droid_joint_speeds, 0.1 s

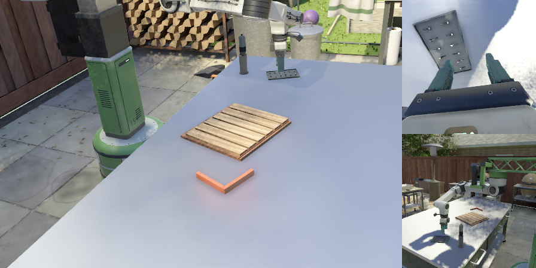R joints 13 89 -112 100 -95 69 65, 686 251 827, 0 -1 -100, 39 -92 1, 67. Torso joints 396. Base. Camera 1254 -1514 1559, -44 75 -50, 89 45 -10

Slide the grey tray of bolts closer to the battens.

[-0.33, -0.13, 0.03, -0.30, -0.01, -0.04, -0.18, 0.28, 0.000, 0.000, 0.000, 0.00]
